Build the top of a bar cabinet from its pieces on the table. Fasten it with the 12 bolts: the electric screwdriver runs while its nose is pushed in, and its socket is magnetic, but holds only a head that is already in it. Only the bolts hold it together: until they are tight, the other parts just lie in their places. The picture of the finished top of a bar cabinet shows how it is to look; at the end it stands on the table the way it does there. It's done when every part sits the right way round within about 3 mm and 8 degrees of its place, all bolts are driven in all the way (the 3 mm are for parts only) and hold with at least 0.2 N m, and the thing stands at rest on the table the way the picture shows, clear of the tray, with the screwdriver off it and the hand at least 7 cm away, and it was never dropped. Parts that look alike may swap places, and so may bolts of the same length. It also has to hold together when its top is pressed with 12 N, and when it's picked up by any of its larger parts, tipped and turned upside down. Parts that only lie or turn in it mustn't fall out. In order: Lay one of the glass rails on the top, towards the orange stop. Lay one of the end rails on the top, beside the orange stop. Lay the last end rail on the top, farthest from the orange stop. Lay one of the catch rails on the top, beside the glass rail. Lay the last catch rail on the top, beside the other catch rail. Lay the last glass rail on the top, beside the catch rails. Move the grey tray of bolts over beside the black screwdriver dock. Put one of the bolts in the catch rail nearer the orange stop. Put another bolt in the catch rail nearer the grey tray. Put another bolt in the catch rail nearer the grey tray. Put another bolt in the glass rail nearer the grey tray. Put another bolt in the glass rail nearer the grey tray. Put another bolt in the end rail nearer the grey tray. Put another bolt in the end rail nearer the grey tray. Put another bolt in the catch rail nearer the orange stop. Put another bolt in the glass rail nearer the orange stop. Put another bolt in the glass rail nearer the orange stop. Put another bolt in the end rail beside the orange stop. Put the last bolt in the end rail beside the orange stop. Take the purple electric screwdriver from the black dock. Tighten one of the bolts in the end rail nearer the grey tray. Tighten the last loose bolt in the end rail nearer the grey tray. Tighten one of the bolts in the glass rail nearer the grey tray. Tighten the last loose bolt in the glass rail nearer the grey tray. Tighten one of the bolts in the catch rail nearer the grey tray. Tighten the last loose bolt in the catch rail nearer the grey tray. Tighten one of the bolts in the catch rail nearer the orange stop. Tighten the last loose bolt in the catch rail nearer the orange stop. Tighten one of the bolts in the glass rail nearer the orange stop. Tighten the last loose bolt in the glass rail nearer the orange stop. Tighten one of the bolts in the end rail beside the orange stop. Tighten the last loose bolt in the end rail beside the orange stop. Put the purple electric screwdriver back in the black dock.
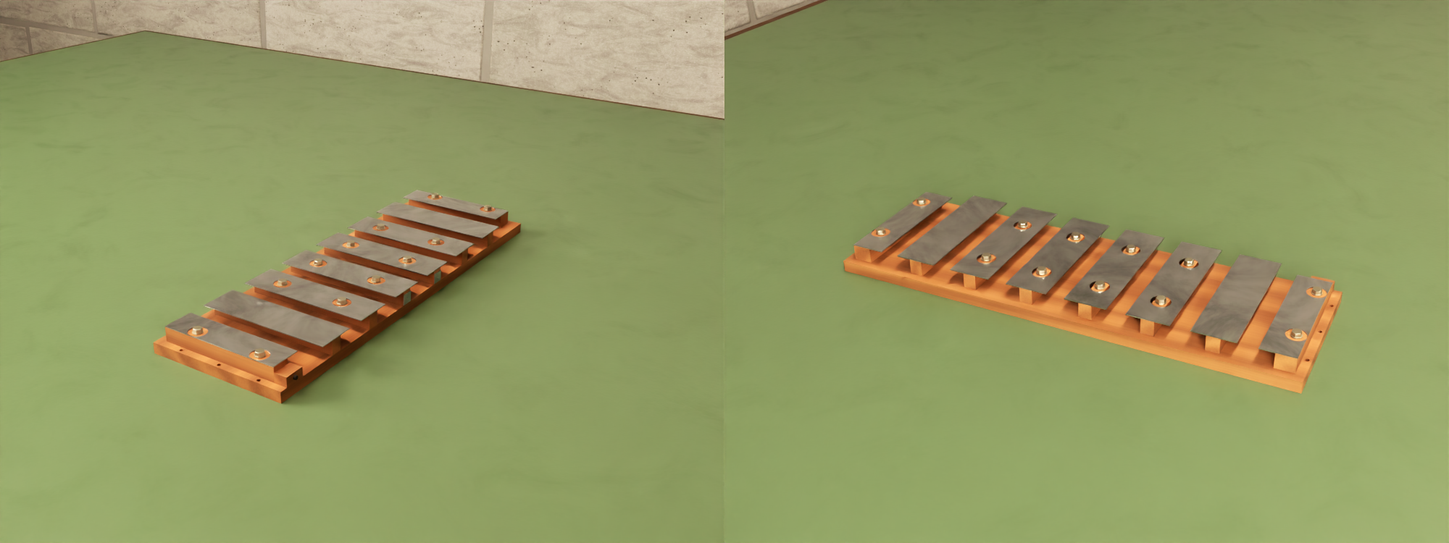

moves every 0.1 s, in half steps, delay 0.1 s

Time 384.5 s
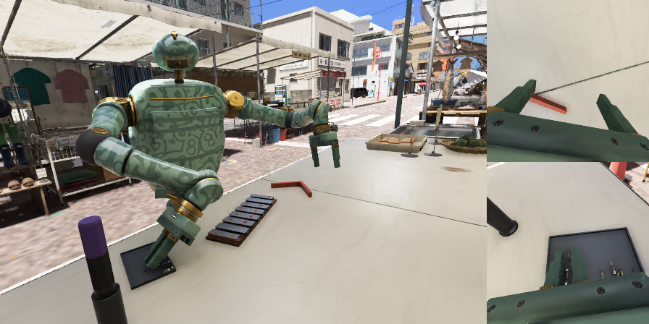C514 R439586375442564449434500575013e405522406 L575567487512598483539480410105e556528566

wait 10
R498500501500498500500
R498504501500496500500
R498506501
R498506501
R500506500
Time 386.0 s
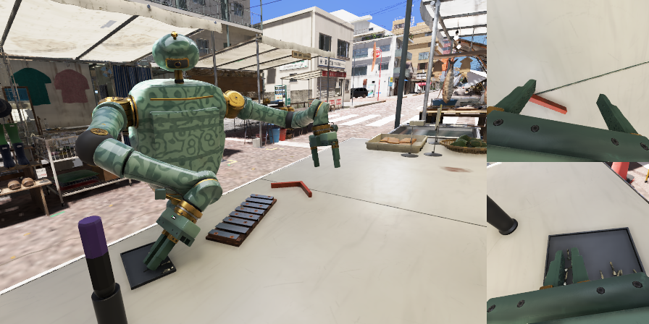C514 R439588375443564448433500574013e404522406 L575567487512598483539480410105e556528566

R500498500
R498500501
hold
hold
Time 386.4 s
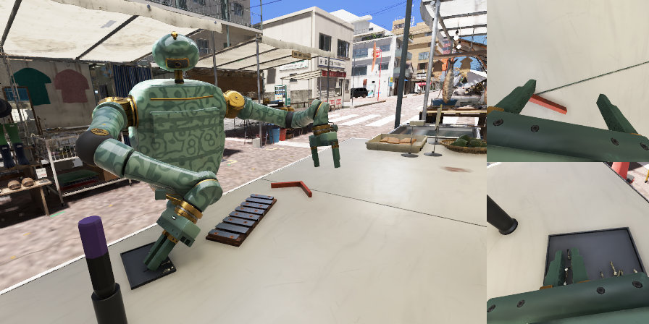C514 R439587375443564448433500574013e404522406 L575567487512598483539480410105e556528566

hold
hold
hold
hold
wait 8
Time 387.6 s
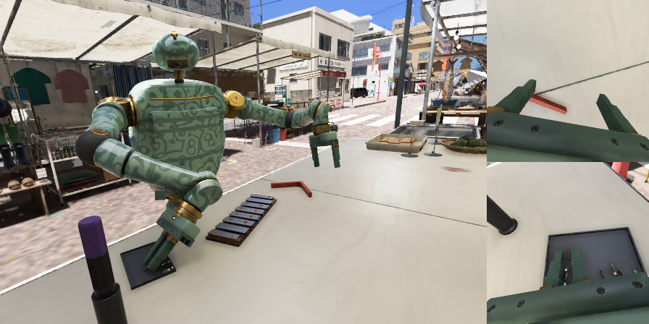C514 R439587375443564448433500574013e404522406 L575567487512598483539480410105e556528566

hold
hold
hold
hold
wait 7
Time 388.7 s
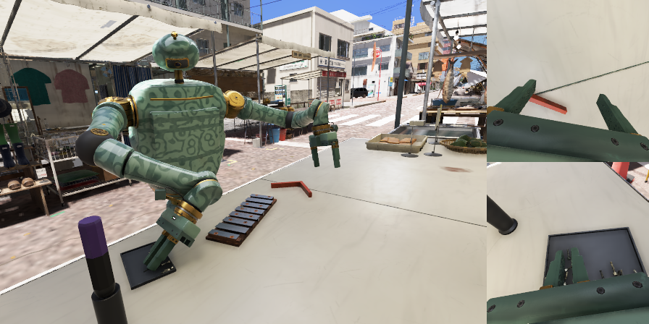C514 R439587375443564448433500574013e404522406 L575567487512598483539480410105e556528566

hold
hold
R498500501499500498487
hold
hold
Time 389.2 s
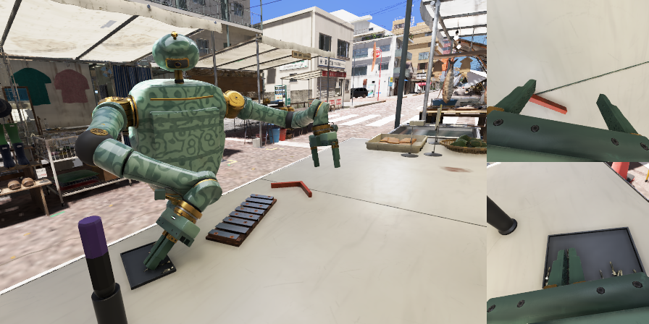C514 R439587375443564448433501574006e404522406 L575567487512598483539480410105e556528566

hold
R500496500
R500488500
R501480504502500499500
R507472512507500495500
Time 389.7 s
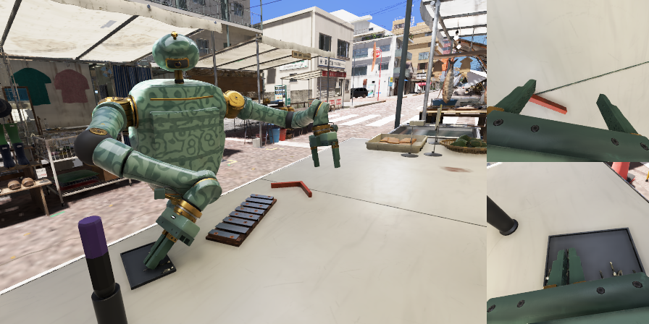C514 R439586375444564448433501574006e404521405 L575567487512598483539480410105e556528566

R518466523510500487500
R530464538517500478500
R542468552525500471500
R554474567531502464500
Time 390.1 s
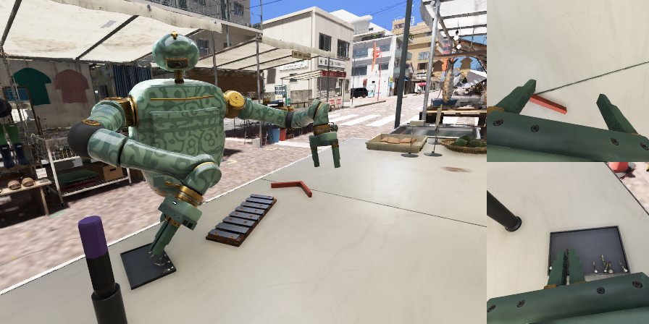C514 R443580380451573454433501574006e402516404 L575567487512598483539480410105e556528566

R563480574535502458500
R567484577537502457500
R565490578537502457500
R562494576537502457500
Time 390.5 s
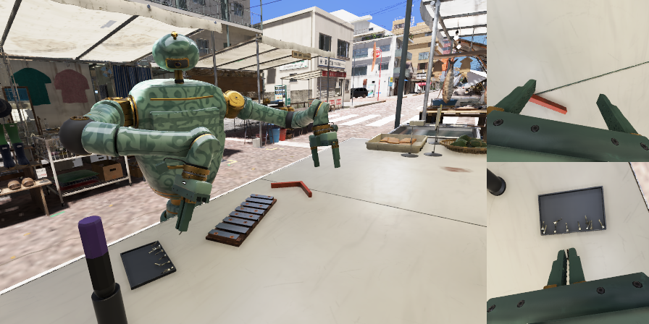C514 R458575397479595478434503575006e398516403 L575567487512598483539480410105e556528566

R560498577536500456500e478546504
R560502577536500456500
R560506575537502457500
R562510576539502457500
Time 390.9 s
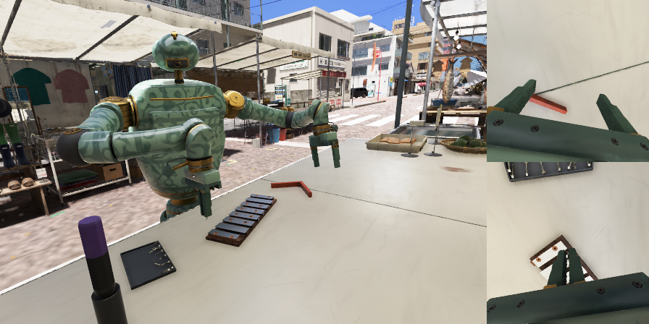C514 R470575412507600501435503576006e394523404 L575567487511598483539480410105e556528566

R560512571536502460500
R552516561531502464500
R541520549523500472500
R528520532516500481500
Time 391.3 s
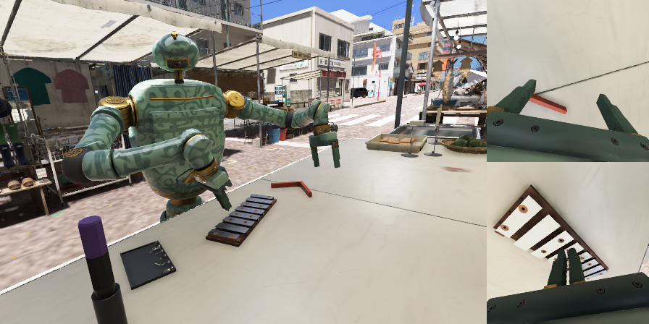C514 R483577427534590526437501578006e392536408 L575567487512598483539480410105e556528566

R516516519511502489500
R506512510
R501508504
hold
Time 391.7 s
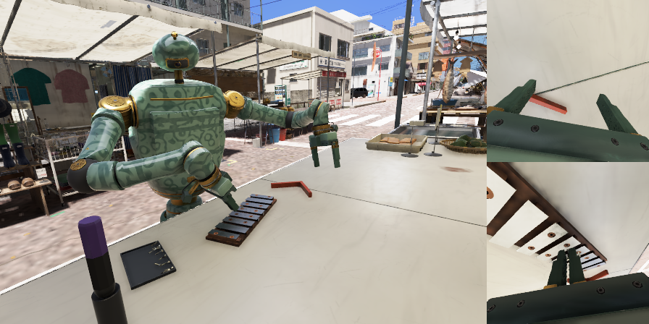C514 R487581432543584534438501578006e391542411 L575567487512598483539480410105e556528566

hold
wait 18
R498500501
R498502501
R497506499500498500500
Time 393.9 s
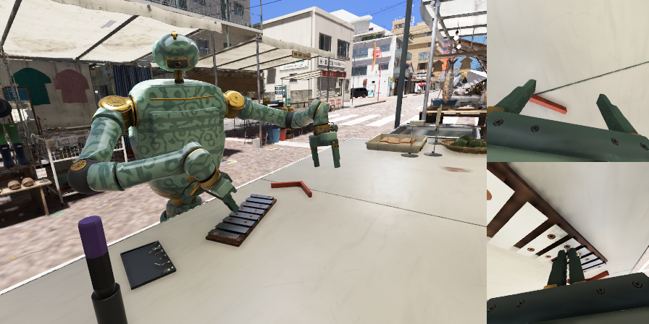C514 R487582432543584533438501578006e391543411 L575567487512598483539480410105e556528566

R497506499
R498504501
hold
R499504503
